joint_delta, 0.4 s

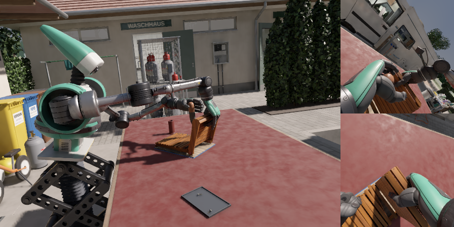R joints 106 -4 -97 23 96 -83 56, 676 -19 143, -39 32 -86, 78 -39 -49, 0, tips 31 41 122, 21 51 124, 4 45 124, -12 42 119, -27 84 110. L joints 42 32 -24 97 82 -31 51, 638 66 227, 12 -99 -7, -99 -12 1, 62, tips 15 -8 125, 21 -85 125, 4 -85 125, -13 -86 121, -28 -87 110. Torso joints 181. Base. Camera 358 -1144 481, 12 97 -22, 99 -14 -9

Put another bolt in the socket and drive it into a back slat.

R500504499508498506504500t492539476i499479489m501490494r500501500l500501500 L500500500499501499499501t500500500i500500500m500500500r500501500l500500500 B500500500
